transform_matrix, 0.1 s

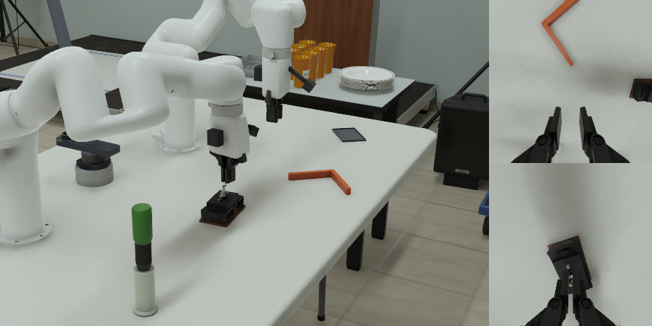R 403 16 104, 3 0 -100, 98 -19 3, 5. L 404 267 189, 0 0 -100, 12 -99 0, 26. Camera 1199 -1410 786, -43 82 -37, 88 47 2
right matrix: 0.191 0.981 0.032 0.403 0.982 -0.191 -0.005 0.016 0.001 0.033 -0.999 0.104; gripper: 0.005
left matrix: 0.993 0.121 -0.003 0.404 0.121 -0.993 0.000 0.267 -0.003 -0.001 -1.000 0.189; gripper: 0.026

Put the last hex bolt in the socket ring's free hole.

right matrix: 0.192 0.981 0.031 0.402 0.981 -0.191 -0.005 0.016 0.001 0.031 -1.000 0.092; gripper: 0.000
